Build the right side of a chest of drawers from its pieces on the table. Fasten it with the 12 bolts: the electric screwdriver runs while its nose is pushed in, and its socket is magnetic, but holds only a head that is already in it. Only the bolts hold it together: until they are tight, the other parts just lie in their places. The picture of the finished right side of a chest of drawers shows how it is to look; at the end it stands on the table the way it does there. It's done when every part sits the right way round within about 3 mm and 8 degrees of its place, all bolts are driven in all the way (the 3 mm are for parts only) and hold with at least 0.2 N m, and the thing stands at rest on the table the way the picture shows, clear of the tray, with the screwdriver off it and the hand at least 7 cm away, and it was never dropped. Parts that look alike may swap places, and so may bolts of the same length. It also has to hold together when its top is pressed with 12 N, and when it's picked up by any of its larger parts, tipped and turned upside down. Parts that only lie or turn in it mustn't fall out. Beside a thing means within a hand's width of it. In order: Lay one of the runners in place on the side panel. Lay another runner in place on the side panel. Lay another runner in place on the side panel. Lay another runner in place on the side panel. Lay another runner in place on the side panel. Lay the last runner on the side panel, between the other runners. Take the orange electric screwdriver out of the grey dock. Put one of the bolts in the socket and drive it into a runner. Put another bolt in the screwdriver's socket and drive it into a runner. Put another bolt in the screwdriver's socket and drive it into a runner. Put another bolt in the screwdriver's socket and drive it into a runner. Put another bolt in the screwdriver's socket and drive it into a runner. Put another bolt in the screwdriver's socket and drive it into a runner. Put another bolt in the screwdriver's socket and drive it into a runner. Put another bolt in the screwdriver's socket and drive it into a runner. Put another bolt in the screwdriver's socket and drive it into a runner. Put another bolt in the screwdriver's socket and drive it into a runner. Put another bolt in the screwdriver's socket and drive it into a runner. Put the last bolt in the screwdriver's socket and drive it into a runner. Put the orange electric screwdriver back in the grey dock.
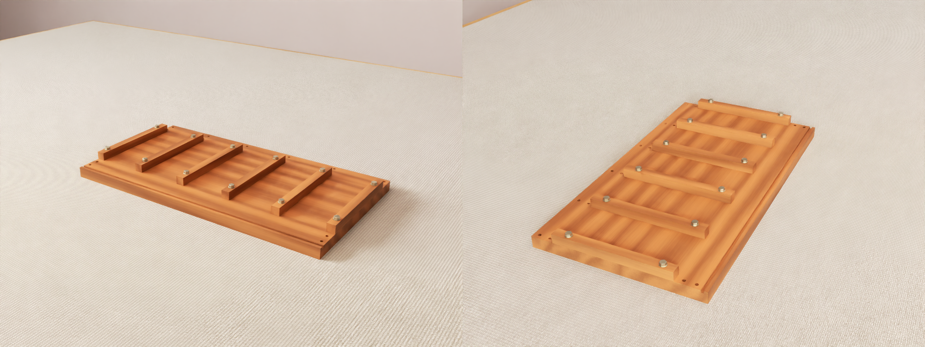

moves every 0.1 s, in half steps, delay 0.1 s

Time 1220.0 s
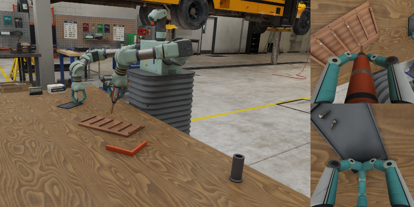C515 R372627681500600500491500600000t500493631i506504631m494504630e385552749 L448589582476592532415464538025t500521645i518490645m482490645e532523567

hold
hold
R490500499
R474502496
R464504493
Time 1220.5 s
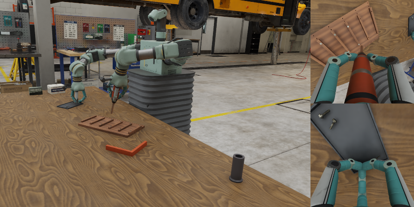C515 R372627681500600500492500600000t500493631i506504631m494504630e385552749 L448589582476592532415464538025t500521645i518490645m482490645e532523567

R466504493
R472504494
R478504496
R482504496
hold
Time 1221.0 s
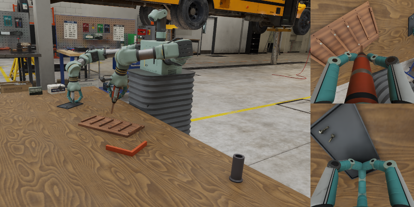C515 R366627679500600500492500600000t500493631i506504631m494504630e385552746 L448589582476592532415464538025t500521645i518490645m482490645e532523567

Rt500502499i498499499m502499499
Rt500499500i500500501m500500501
Rt500498500i501501500m499501500
Rt500497500i503502500m497501500
Rt500495501i505503501m496503501
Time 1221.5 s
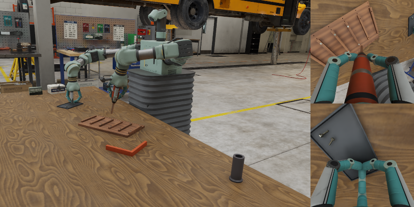C515 R365627679500600500492500600000t500491631i507504630m493504630e385552745 L448589582476592532415464538025t500521645i518490645m482489645e532523567

Rt500495501m496503502
Rt500495502i505503503
Rt500496502i502501501
R502498502m499500500
R502494502m499500501
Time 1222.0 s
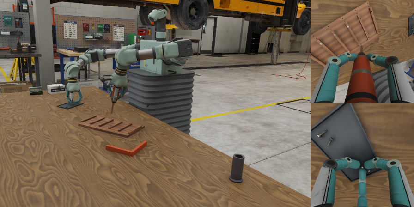C515 R365628679500600500492500600011t500485632i512507632m489507631e385552745 L448589582476592532415464538025t500521645i518490645m482489645e532523567

R502488502500502500500i501500501
R502480502500506500500m499501501
R504476500500524500500
R508476499500548500500i501501500m499501500
R510480497500574500500
